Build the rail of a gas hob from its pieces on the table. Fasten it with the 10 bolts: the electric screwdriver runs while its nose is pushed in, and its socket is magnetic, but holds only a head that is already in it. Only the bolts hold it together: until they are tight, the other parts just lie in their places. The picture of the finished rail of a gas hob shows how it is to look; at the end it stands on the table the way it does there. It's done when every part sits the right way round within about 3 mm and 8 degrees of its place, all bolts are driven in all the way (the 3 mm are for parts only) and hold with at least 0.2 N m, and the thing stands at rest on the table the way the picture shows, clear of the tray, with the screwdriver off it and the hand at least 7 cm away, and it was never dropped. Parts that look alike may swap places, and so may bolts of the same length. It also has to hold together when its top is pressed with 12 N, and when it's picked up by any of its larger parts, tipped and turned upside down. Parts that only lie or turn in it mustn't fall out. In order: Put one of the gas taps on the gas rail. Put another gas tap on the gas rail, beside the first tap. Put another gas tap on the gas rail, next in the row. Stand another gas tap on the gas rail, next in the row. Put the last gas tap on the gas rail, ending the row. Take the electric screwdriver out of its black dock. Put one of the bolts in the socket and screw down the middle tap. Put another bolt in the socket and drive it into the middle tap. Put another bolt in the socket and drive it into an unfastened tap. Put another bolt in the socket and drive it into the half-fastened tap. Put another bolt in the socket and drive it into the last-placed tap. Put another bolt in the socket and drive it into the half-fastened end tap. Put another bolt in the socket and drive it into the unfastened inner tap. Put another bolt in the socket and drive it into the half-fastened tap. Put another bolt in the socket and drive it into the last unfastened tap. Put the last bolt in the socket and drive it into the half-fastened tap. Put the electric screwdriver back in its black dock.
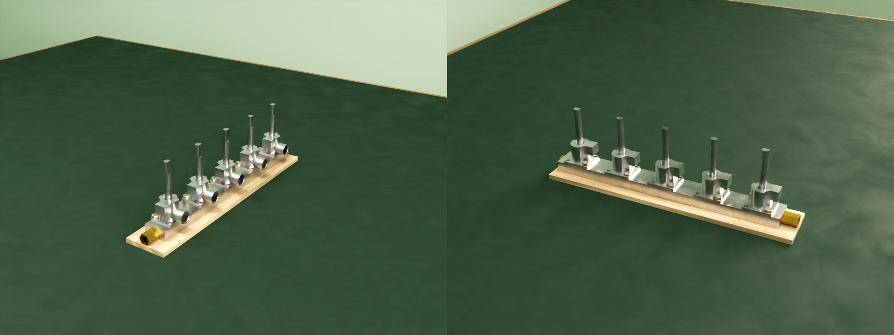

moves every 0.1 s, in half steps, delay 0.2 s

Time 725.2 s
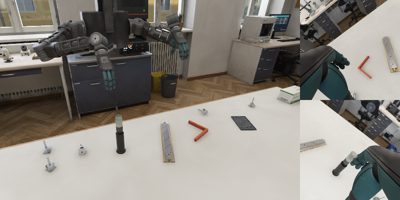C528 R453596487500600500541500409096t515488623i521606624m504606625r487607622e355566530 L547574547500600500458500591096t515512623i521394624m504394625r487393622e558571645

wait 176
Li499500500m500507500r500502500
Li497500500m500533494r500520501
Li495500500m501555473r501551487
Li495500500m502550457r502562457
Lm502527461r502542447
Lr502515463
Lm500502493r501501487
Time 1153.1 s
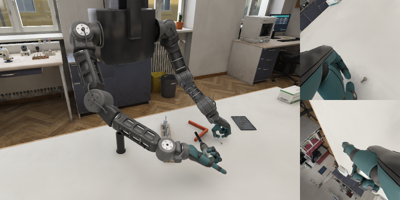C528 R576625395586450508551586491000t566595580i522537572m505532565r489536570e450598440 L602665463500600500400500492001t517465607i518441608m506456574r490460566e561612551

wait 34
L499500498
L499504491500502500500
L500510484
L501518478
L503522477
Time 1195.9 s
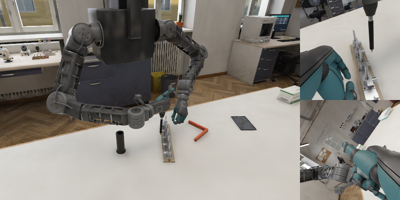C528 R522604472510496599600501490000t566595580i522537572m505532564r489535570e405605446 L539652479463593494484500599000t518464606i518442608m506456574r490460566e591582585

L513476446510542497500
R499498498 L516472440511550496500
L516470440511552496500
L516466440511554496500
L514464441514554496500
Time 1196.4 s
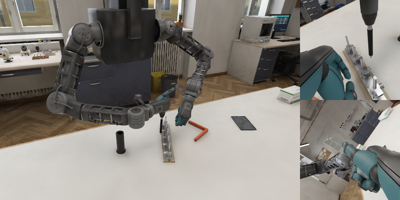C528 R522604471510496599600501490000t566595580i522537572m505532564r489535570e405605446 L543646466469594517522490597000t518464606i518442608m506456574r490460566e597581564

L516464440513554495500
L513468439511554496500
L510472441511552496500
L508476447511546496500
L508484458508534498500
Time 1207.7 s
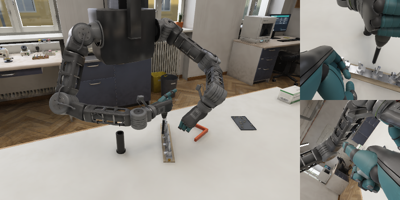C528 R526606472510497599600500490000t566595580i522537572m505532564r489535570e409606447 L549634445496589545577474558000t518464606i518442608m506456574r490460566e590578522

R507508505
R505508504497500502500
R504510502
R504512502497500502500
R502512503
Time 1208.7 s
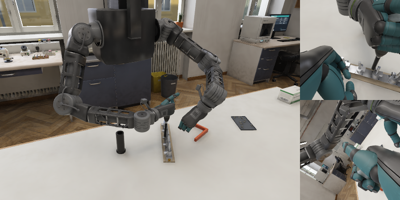C528 R528612473510499599599501490000t566595580i522537572m505532564r489535570e412608448 L549634445496589545577474558000t518464606i518442608m506456574r490460566e590578522

R504506502
R503506501
R501506502
R498506501
hold
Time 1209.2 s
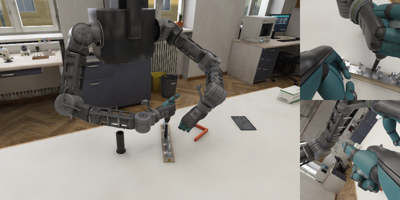C528 R529614474510499599599501490000t566595580i522537572m505532564r489535569e413608449 L549634445496589545577474558000t518464606i518442608m506456574r490460566e590578522

R499502498
hold
R500500500m500503493r500501494
hold
hold
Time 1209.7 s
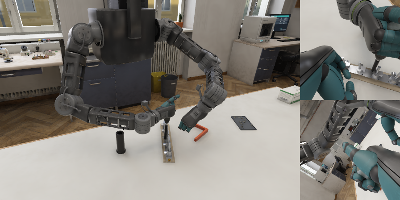C528 R529614474510499599599501490000t566595580i522537572m505532564r489535569e413608449 L549634445496589545577474558000t518464606i518442608m506456574r490460566e590578522

hold
hold
hold
Ri500501493
hold
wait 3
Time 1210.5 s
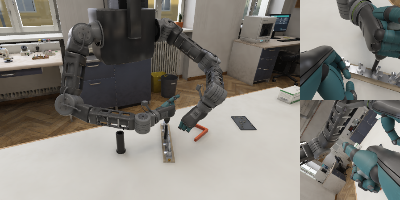C528 R529614474510499599599501490000t566595580i522536571m505531563r489535569e413608449 L549634445496589545577474558000t518464606i518442608m506456574r490460566e590578522

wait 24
R498500497499500498500
R496502493501500497500
R493504492502500496500
R494504494503500498500
R498506497502500499500
R499510498
R500510500
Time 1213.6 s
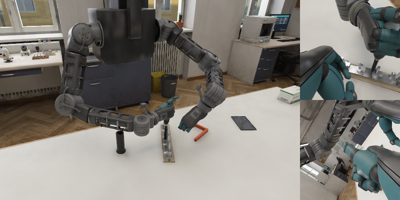C528 R528615472510496599599499490000t566595580i521536571m505531563r489535569e413609450 L549634445496589545577474558000t518464606i518442608m506456574r490460566e590578522

R500512500
R500512500
hold
hold
hold
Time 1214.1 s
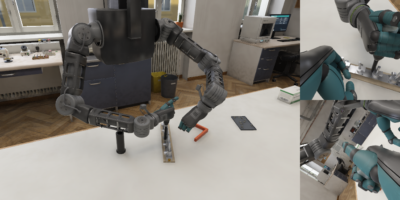C528 R528616472510497599599499490000t566595580i522536571m505531564r489535569e413609450 L549634445496589545577474558000t518464606i518442608m506456574r490460566e590578522

hold
R497508499
hold
hold
hold
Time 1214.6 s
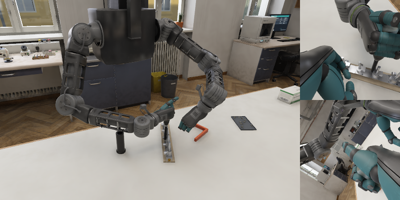C528 R528617472510497599599499490000t566595580i522536571m505531563r489535569e413609450 L549634445496589545577474558000t518464606i518442608m506456574r490460566e590579522

hold
hold
hold
hold
hold
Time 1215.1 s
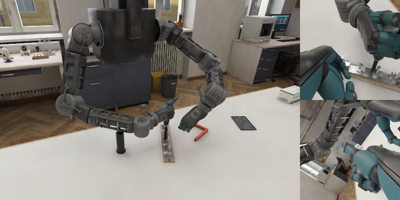C528 R528617472510497599599499490000t566595580i522536571m505531563r489535569e413609450 L549634445496589545577474558000t518464606i518442608m506456574r490460566e590578522

hold
R500508500
hold
hold
R499508498
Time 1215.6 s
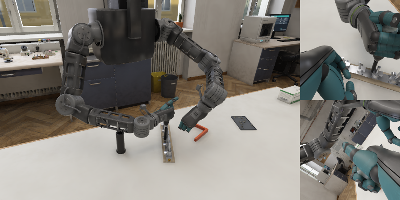C528 R528617472510497599599499490000t566595580i522536571m505531563r489535569e413609451 L549634445496589545577474558000t518464606i518442608m506456574r490460566e590578522

hold
R499508498
hold
hold
hold
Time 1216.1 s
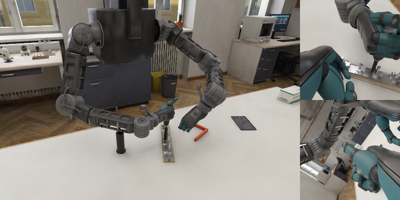C528 R528617472510497599599499490000t566595580i522536571m505531563r489535569e413609451 L549634445496589545577474558000t518464606i518442608m506456574r490460566e590578522

R497508499
hold
hold
hold
Ri500502493r500502494
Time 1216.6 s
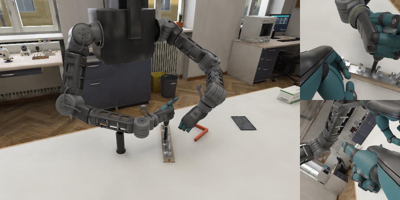C528 R527617472510497599600499490000t566595579i522535571m505531563r489534568e413609451 L549634445496589545577474558000t518464606i518442608m506456574r490460566e590578522

hold
hold
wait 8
R500504500
R500502500
R499498498500498500500
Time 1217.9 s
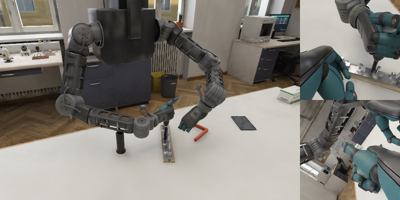C528 R527617472510497599599499490000t566595579i521535571m505531563r489534569e413609451 L549634445496589545577474558000t518464606i518442608m506456574r490460566e590578522

R499494498
R499492498502496499500
R499490498502496499500
R499490498500496500500
hold
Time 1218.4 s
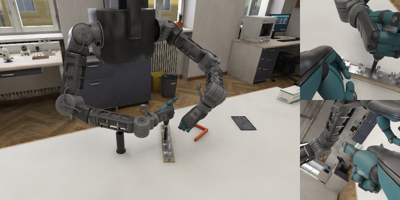C528 R527616472508496600600499492000t566595579i521535571m505531563r489534568e413609450 L549634445496589545577474558000t518464606i518442608m506456574r490460566e590579522

hold
hold
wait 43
R500498500 L501500502
R500492500 L509502508499494498500
R500484500 L523506519499486498500
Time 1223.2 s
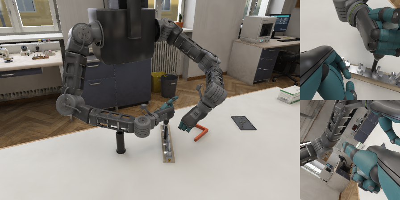C528 R527615472507496600600499493000t566595579i521535571m505531563r489534568e414609450 L549634445496589545577474558000t518464606i518442608m506456574r490460566e590578522

R497468499497502499500 L543512538497474499500
R496454500497504499500 L561518553497464499500e538492589
R488442500500504500500e474486483 L573522559499456498500
R486434496503504501500 L581522560499452498500
R492434482507508505500 L582522559498450497500
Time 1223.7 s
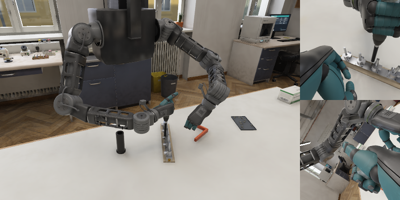C528 R526607472509496600600499491000t566595579i521535571m505531563r489534568e410607447 L559637454488590542562474574000t518464606i518442608m506456574r490460566e598577541

R504440467514510508500 L583524560500448496500
R526458448524514514500 L582524566501448497500
R544476433532518516500 L580522567501448497500
R552492426536520518500e526500492 L580524567501446495500
R552502426537522520500 L579524565501446495500
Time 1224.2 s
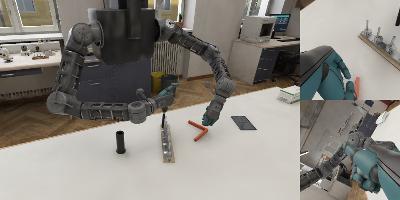C528 R530592461521480596598511481000t566595579i521535571m505531563r489534568e409605444 L583644472471591530516473595000t518464606i518442608m506456574r490460566e602571567

R553508423538522522500 L579526561501448495500
R553516423538522522500 L580526558503448494500
R552520422538522522500 L580522558504446491500
R550526423536522523500 L577518557503446489500
R550532427535522521500e529496490 L572520560503446489500
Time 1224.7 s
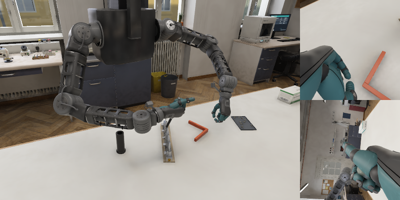C528 R545594440545455577588538471000t566595579i521535571m505531563r489534568e417605443 L604650488465592516466472590000t518464606i518442608m506456574r490460566e602560583

R551538429535524521500 L571522563503448489500
R551542429536524523500 L572522565504448486500
R551544432538522522500 L575522565505448485500
R551544432535520521500 L575522563504448484500
R552546433535520521500 L575520563505448481500
